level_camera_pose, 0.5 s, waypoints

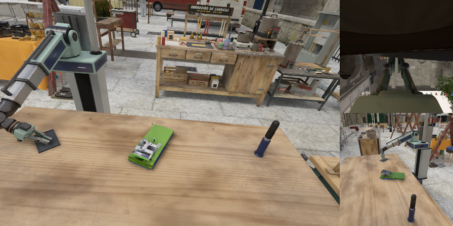R -580 666 640, 88 47 -5, 6 -1 100, 6. Base. Camera 686, 4 57 82, 100 -8 0
R355666410588547495506499600006 B500500500

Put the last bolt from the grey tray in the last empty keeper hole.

R368655410584555499502499600000
